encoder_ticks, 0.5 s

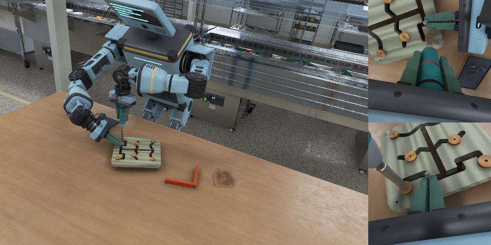R joints 96 9 -77 57 -60 65 -79, 551 84 54, -28 77 -57, 94 34 0, 3. L joints 123 24 -89 97 93 -92 72, 508 78 170, 1 0 -100, 0 -100 0, 30. Torso joints 372. Base. Camera 1470 762 838, -81 -32 -50, -42 90 11
3139,2153,1170,2692,1367,2790,1144,3,3449,2326,1038,3148,3108,1001,2868,30,372,0,0,2048

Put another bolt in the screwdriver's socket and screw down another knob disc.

3139,2151,1167,2687,1363,2789,1143,0,3445,2327,1035,3149,3106,1003,2868,1,372,0,0,2048
